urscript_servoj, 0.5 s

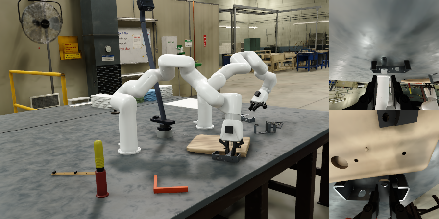R joints 83 53 -60 105 32 51 -94, 556 -94 46, 13 -31 -94, 96 29 4, 18. L joints -41 54 -47 82 25 105 -18, 184 755 84, -21 -67 -71, 96 -26 -4, 29. Camera 1361 -1286 538, -71 68 -19, 69 72 -4
servoj([1.4416, 0.9229, -1.0423, 1.8374, 0.5568, 0.8870, -1.6469]) # right
rq_move(204) # right
servoj([-0.7157, 0.9345, -0.8274, 1.4255, 0.4362, 1.8306, -0.3157]) # left
rq_move(173) # left

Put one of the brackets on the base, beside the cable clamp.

servoj([1.4630, 0.8144, -1.1196, 1.8376, 0.4926, 0.9654, -1.6721]) # right
rq_move(255) # right
